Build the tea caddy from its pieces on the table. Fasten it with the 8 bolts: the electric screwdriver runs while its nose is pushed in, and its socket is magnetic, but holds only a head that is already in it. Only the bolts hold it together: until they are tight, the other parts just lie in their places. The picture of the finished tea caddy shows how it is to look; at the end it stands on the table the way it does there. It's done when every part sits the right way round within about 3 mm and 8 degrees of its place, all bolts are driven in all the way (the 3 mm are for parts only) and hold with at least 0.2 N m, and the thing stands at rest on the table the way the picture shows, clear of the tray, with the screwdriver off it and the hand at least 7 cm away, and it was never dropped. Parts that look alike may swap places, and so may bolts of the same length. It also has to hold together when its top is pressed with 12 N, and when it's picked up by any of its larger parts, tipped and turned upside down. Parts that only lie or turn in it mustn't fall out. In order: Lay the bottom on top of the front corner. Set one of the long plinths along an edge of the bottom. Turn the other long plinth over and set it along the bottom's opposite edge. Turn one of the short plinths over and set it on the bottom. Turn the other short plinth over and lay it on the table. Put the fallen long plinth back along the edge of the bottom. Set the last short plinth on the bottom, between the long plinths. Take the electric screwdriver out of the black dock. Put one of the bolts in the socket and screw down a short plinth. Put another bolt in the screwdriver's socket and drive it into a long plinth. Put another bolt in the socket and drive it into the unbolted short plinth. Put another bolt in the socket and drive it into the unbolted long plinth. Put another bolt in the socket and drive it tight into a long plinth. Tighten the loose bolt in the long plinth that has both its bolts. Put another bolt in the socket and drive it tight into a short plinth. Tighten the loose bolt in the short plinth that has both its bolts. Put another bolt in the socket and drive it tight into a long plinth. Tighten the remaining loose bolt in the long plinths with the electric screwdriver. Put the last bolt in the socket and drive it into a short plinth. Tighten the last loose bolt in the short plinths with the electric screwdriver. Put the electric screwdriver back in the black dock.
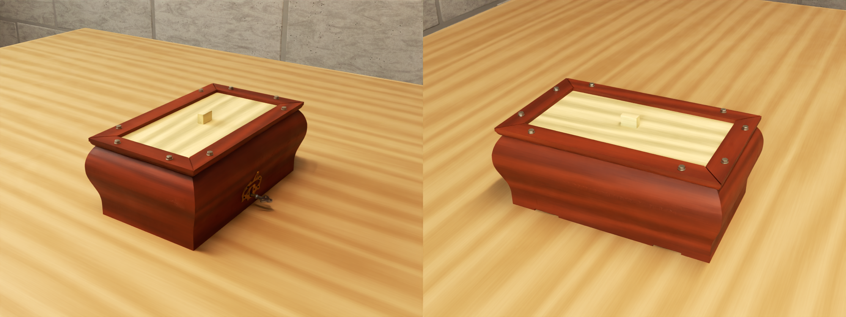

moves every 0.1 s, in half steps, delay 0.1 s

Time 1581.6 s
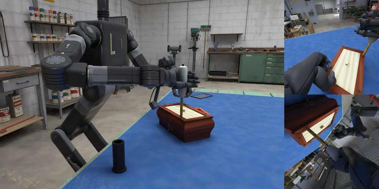C514 R553543452600507505494519598000t518567615i521578626m504542622r488559620l472566608e429527422 L546568500484588455406501535002t517466607i518441608m506457574r490460566l479461559e514566601

Rm501492495
R501500502
hold
R501502502m501493497
